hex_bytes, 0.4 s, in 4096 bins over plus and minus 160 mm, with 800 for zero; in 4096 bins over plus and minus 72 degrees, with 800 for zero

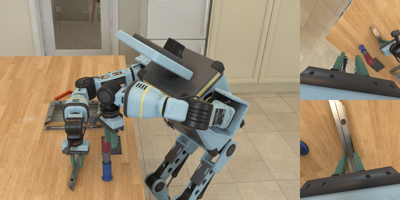R -291 1020 1238, 0 100 0, -100 0 2, 23. L -119 772 1072, 1 100 0, -60 1 80, 34. Base. Camera 1043, 2 48 88, 100 -4 0

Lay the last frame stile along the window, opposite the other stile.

7F480B759800800800FFE800800800800800800B12800800800
